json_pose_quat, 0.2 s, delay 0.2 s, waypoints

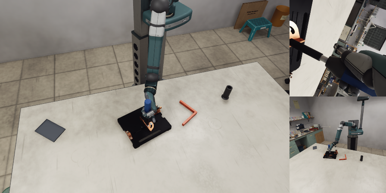R 550 -529 153, 9 -92 -38, 99 11 -1, 0, tips 65 96 79, 21 34 82, 6 29 69. Base. Camera 1060 -861 1047, -53 37 -76, 57 82 0
{"arm": {"position": [0.550, -0.529, 0.153], "rotation": [0.411, 0.555, 0.619, -0.373], "gripper": 0.000, "thumb": [0.065, 0.096, 0.079], "index": [0.021, 0.034, 0.082], "middle": [0.006, 0.029, 0.069]}, "base": [0.000, 0.000, 0.000]}

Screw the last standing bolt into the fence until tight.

{"arm": {"position": [0.550, -0.529, 0.149], "rotation": [0.413, 0.554, 0.620, -0.371], "thumb": [0.064, 0.096, 0.080], "index": [0.021, 0.034, 0.073], "middle": [0.005, 0.034, 0.060]}, "base": [0.001, 0.000, 0.000]}
